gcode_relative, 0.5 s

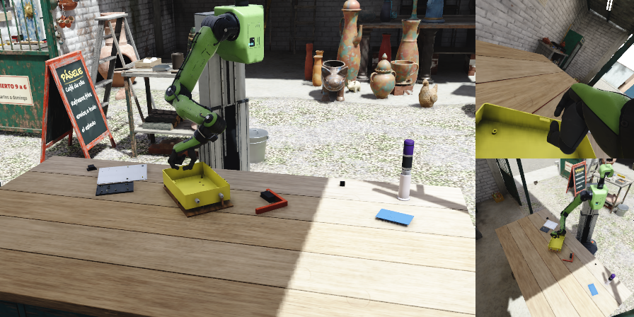R 307 -563 879, -6 -19 -98, -58 -79 19, 3, tips 17 34 106, 18 60 108, 6 44 74, -10 40 66. Base. Camera 1738 -1516 1590, -70 61 -37, 66 75 -3

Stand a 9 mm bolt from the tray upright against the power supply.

G91 G1 X-76.5 Y-73.4 Z-10.4 A-9.2 B-1.1 C14.3 S2.8
